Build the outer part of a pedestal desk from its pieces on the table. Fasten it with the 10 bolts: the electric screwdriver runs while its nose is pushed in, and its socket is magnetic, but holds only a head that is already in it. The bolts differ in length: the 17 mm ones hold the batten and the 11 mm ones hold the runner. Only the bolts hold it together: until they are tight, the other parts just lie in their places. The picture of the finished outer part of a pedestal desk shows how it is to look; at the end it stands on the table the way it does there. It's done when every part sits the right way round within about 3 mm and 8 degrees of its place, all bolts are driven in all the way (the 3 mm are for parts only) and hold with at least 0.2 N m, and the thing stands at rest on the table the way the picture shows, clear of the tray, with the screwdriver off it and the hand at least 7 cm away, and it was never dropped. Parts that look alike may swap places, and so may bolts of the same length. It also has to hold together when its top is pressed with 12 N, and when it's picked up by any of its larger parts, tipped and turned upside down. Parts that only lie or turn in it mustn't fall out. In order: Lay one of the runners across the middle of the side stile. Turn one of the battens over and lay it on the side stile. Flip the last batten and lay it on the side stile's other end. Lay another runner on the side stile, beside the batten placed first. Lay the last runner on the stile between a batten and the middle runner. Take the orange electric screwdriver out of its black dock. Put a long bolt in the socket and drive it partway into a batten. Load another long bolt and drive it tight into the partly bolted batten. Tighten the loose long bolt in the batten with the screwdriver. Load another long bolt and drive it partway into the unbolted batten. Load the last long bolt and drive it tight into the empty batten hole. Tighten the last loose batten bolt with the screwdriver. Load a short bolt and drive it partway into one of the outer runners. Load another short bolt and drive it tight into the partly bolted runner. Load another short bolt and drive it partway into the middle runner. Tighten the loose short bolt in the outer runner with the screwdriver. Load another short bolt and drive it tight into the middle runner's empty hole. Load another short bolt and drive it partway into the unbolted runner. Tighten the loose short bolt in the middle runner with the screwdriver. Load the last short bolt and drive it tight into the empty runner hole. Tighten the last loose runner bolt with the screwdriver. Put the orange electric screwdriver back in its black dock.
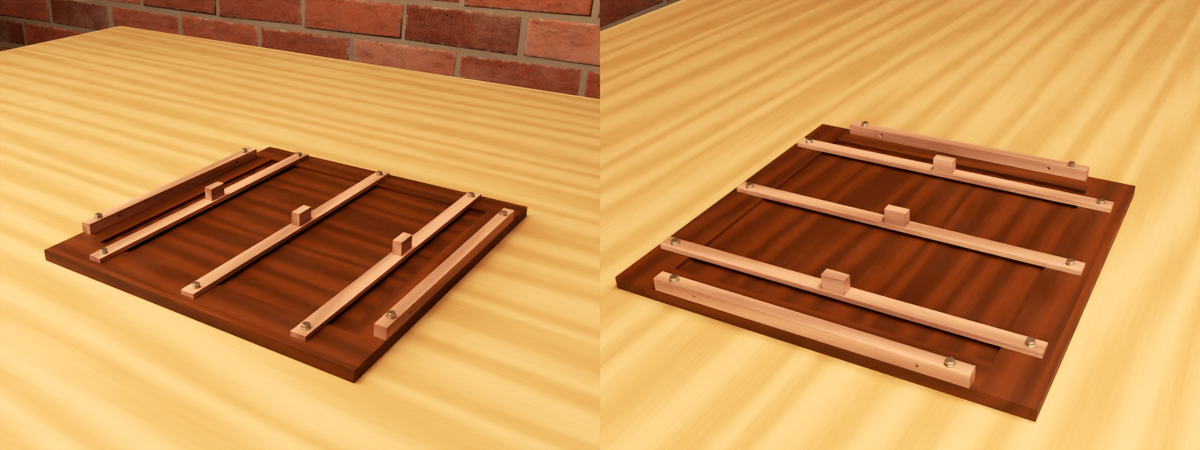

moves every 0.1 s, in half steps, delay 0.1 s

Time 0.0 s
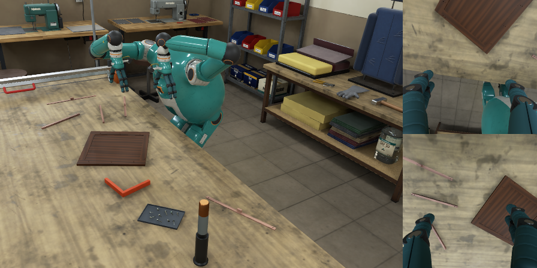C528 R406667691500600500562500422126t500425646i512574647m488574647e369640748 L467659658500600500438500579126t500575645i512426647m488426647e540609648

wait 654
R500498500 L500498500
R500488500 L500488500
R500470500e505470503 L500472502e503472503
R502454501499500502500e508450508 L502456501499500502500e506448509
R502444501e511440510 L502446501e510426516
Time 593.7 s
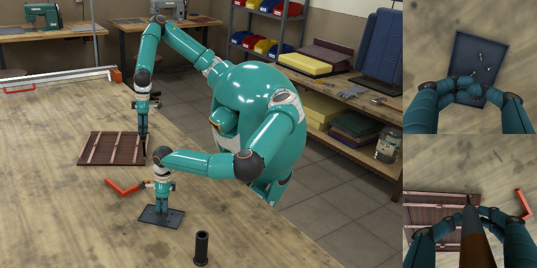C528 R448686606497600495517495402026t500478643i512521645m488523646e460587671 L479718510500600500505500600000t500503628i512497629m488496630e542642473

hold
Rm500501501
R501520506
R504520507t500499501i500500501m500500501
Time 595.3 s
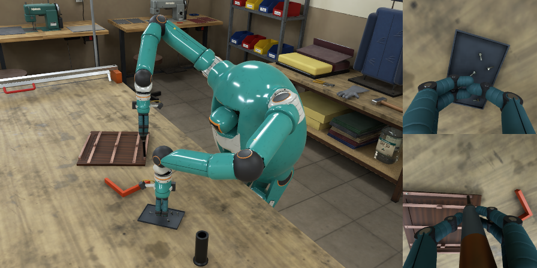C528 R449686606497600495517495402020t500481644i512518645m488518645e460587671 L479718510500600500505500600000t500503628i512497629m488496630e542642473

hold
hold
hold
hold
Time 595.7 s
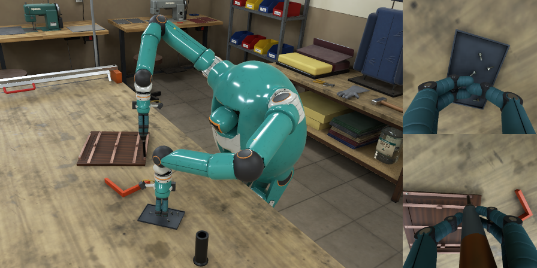C528 R449686606497600495517495402020t500481644i512518645m488518645e460587671 L479718510500600500505500600000t500503628i512497629m488496630e542642473

hold
hold
hold
hold
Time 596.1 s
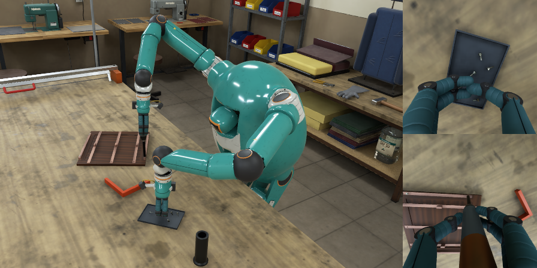C528 R449686606497600495517495402020t500481644i512518645m488518645e460587671 L479718510500600500505500600000t500503628i512497629m488496630e542642473

hold
hold
hold
hold
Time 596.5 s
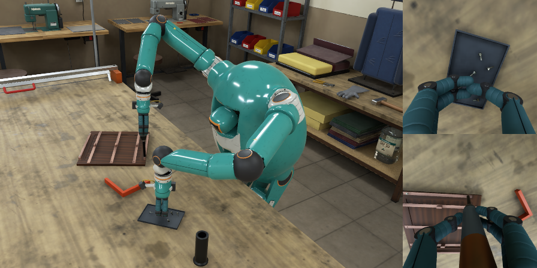C528 R449686606497600495517495402020t500481644i512518645m488518645e460587671 L479718510500600500505500600000t500503628i512497629m488496630e542642473

hold
hold
R501516504
R501504504
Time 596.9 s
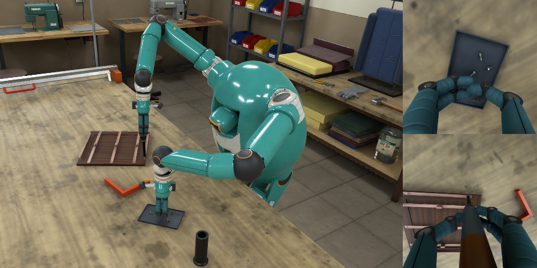C528 R449686606497600495517495402020t500481644i512518645m488518645e460587671 L479718510500600500505500600000t500503628i512497629m488496630e542642473

R498496507497500497500
R492496516488500493500
R486500528480500486500
R482502535475500484500
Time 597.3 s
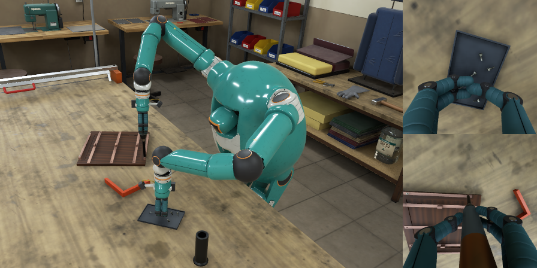C528 R448685607500600491517491402020t500481644i512518646m488519645e461589676 L478718509500600500505500600000t500503628i512497629m488496630e542642473

R480506536473500484500m500477490
R480508534473500482500
R479510532475500484500
R482510527480500486500
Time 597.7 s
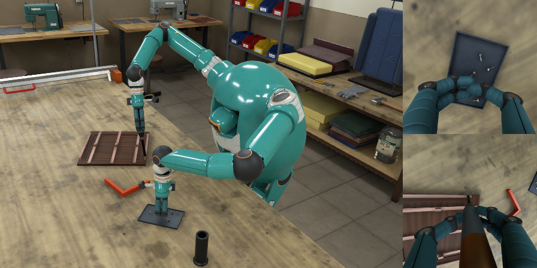C528 R444686615514594469514467407020t500481644i512518646m488519645e466601695 L478718510500600500505500600000t500503628i512497629m488496630e542642473

R487506522485500489500
R491496515
R496486507
R497480503
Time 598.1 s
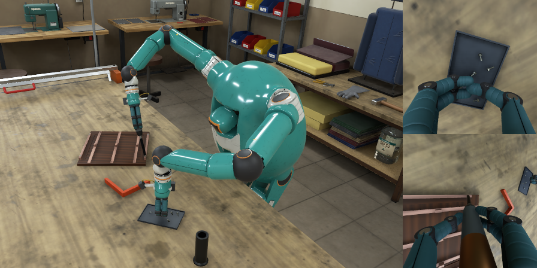C528 R441686619519590461512458410020t500481644i512518646m488519645e468603699 L478718510500600500505500600000t500503628i512497629m488496630e542642473

R500478506502502501500
R505472519507510504500
R510468541512518507500
R513474567519528510500
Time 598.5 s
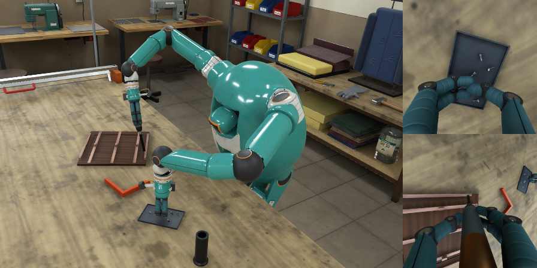C528 R441682621517591462510461409020t500481644i512518646m488519645e471606703 L478718509500600500505500600000t500503628i512497629m488496630e542642473

R516482587524536513500
R514484596528540512500
R514486596529540509500
R515490591531538507500
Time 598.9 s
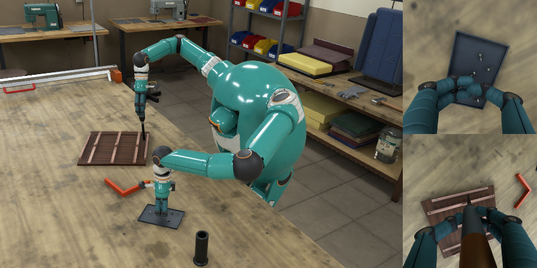C528 R444677639500597476488476404020t500481644i512518646m488519645e484619716 L478718510500600500505500600000t500503628i512497629m488496630e542642473

R514494579528534503500
R508496558519526501500
R503496536513516501500
R500498516
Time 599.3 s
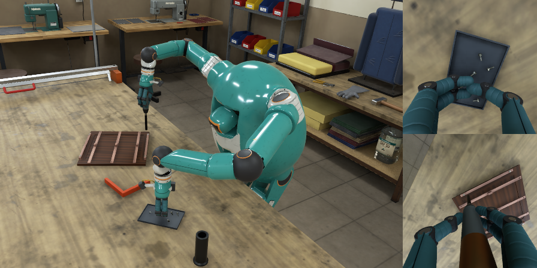C528 R446676657492600495464493407020t500481644i512518646m488519645e492624722 L478718510500600500505500600000t500503628i512497629m488496630e542642473

hold
hold
hold
hold
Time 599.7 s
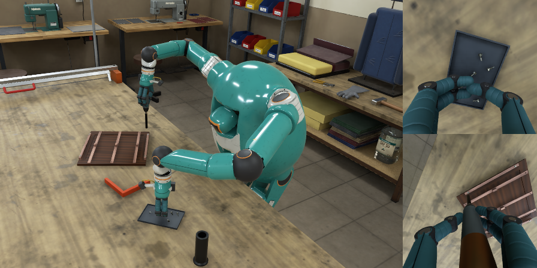C528 R446676659492600497462495407019t500481644i512518646m488519645e492624722 L478718510500600500505500600000t500503628i512497629m488496630e542642473

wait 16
Rt500528486
hold
hold
R503508497
R509524494
R509528496e504494501
R503522497
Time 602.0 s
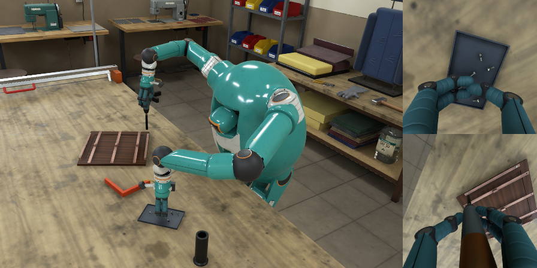C528 R447679658493600497463495407019t500481644i512518646m488519645e493623722 L478718510500600500505500600000t500503628i512497629m488496630e542642473

R501512498
hold
R500500500
hold
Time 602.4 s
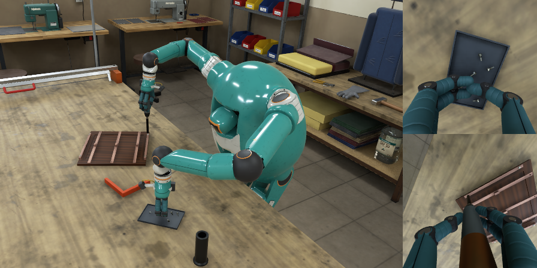C528 R447682658492600497462495407019t500481644i512518646m488519645e493623722 L478718510500600500505500600000t500503628i512497629m488496630e542642473

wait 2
R500500500
R500506502
R500510502
R502512500
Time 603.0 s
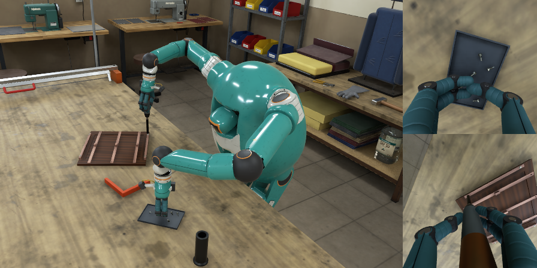C528 R447683658492600497462495407019t500481644i512518646m488519645e493623722 L478718510500600500505500600000t500503628i512497629m488496630e542642473

R502512500
R500514500
R500514500
R500514500
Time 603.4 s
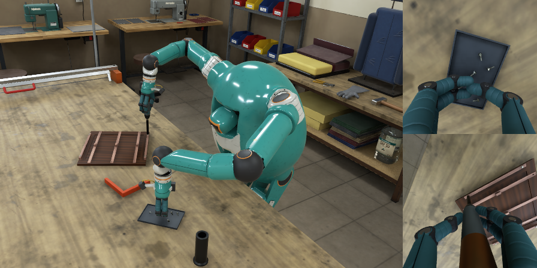C528 R447685658492600498463495407019t500481644i512518646m488519645e493623722 L479718510500600500505500600000t500503628i512497629m488496630e542642473

R502516500
R503516503
R501518506t500528485
R499518504
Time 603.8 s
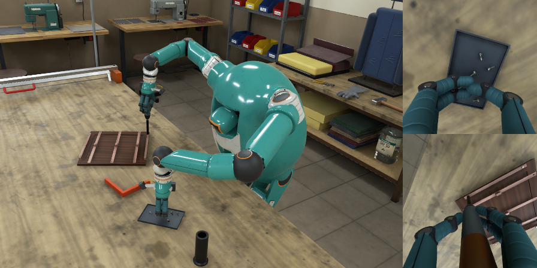C528 R447685658492600498463495407019t500481644i512518646m488519645e492623721 L479718510500600500505500600000t500503628i512497629m488496630e542643473

R499520502
hold
hold
hold
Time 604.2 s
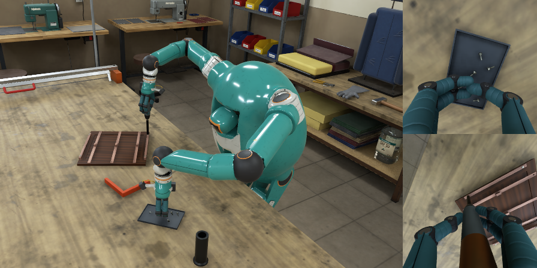C528 R447685658492600498463495407019t500482644i512518646m488519645e492623721 L479718510500600500505500600000t500503628i512497629m488496630e542643473

hold
R500518502
hold
Re500560502
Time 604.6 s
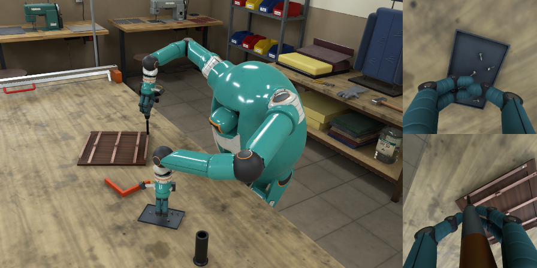C528 R447685658492600498463495407019t500482644i512518646m488519645e492623721 L479718510500600500505500600000t500503628i512497629m488496630e542643473

R500520502
hold
hold
hold
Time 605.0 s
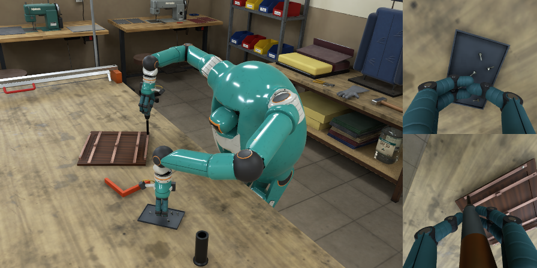C528 R447685658492600498463495407019t500481644i512518645m488519645e492630722 L479718509500600500505500600000t500503628i512497629m488496630e542642473

hold
hold
R500520502
L503496503500498500500t500501500i500498500m500500499
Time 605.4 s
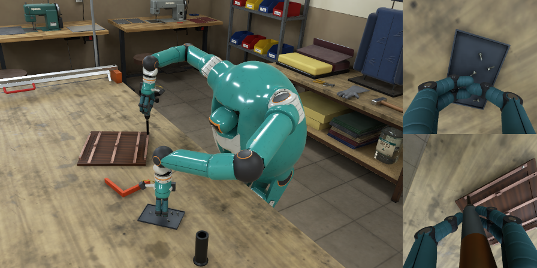C528 R447685658492600498463495407019t500481644i512518645m488519645e492630722 L479718510500600500505500600000t500503628i512497629m488496630e542642473

L508490506500496500500t500505501i500495501m500497500
L510488506500494498500t500509501i500492501m500493500
L508490506i500493501m500493501
R499518502 L503494503502498500500t500505501
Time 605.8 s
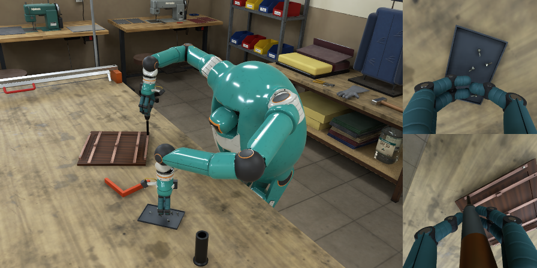C528 R447686658492600497463495407019t500481644i512518646m488519645e492630722 L481716511500600500502500600003t500511629i512491630m488491630e543641473

hold
R500520502
hold
hold
hold
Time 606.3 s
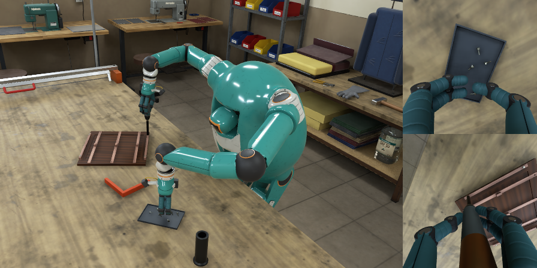C528 R447686658492600498463495407019t500481644i512518645m488519645e492630722 L481715511500600501502499600007t500513630i512489631m488488631e543641472

hold
hold
hold
R499520502
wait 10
L498502500
L496504501500502500500
L494508501498504500500
L492510502498506499500
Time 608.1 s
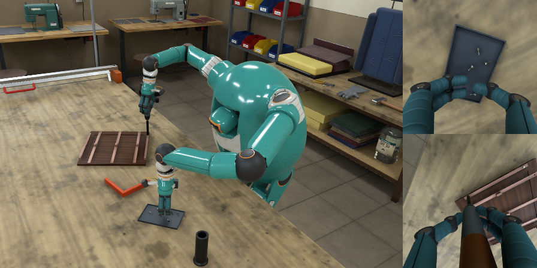C528 R447686658492600498463495407019t500481644i512518645m488519645e492630722 L481716511500600501503499600007t500513630i512489631m488488631e543641472

L492510500500506498500
L492510500500506500500
L494510500500506500500
L492510500500506500500
